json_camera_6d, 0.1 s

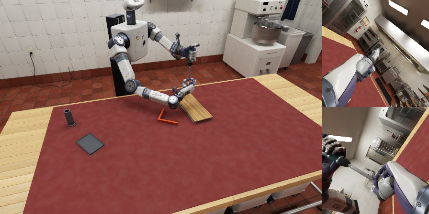R 198 -202 1369, 7 -82 57, 98 -4 -18, 0, tips 18 40 105, 19 53 107, 7 45 63, -10 43 56, -22 42 51. L 183 -318 1194, -12 57 -81, -99 0 15, 0, tips 66 -95 79, 22 -44 76, 5 -41 75, -11 -39 74, -29 -45 76. Base. Camera 833, 0 -81 -59
{"right": {"position": [0.198, -0.202, 1.369], "rotation": [-0.164, -0.576, -0.801, 0.984, -0.036, -0.175], "gripper": 0.000, "thumb": [0.018, 0.040, 0.105], "index": [0.019, 0.053, 0.107], "middle": [0.007, 0.045, 0.063], "ring": [-0.010, 0.043, 0.056], "little": [-0.022, 0.042, 0.051]}, "left": {"position": [0.183, -0.318, 1.194], "rotation": [-0.083, -0.823, -0.562, -0.989, -0.001, 0.147], "gripper": 0.000, "thumb": [0.066, -0.095, 0.079], "index": [0.022, -0.044, 0.076], "middle": [0.005, -0.041, 0.075], "ring": [-0.011, -0.039, 0.074], "little": [-0.029, -0.045, 0.076]}, "base": [0.000, 0.000, 0.000]}

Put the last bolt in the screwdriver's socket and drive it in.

{"right": {"position": [0.199, -0.203, 1.369], "rotation": [-0.165, -0.577, -0.800, 0.983, -0.036, -0.178], "gripper": 0.000, "thumb": [0.018, 0.044, 0.103], "index": [0.020, 0.050, 0.105], "middle": [0.007, 0.045, 0.063], "ring": [-0.010, 0.042, 0.056], "little": [-0.021, 0.041, 0.051]}, "left": {"position": [0.183, -0.318, 1.194], "rotation": [-0.083, -0.821, -0.565, -0.989, -0.001, 0.147], "gripper": 0.000, "thumb": [0.064, -0.096, 0.080], "index": [0.022, -0.044, 0.073], "middle": [0.005, -0.043, 0.071], "ring": [-0.011, -0.040, 0.071], "little": [-0.029, -0.045, 0.075]}, "base": [0.000, 0.000, 0.000]}
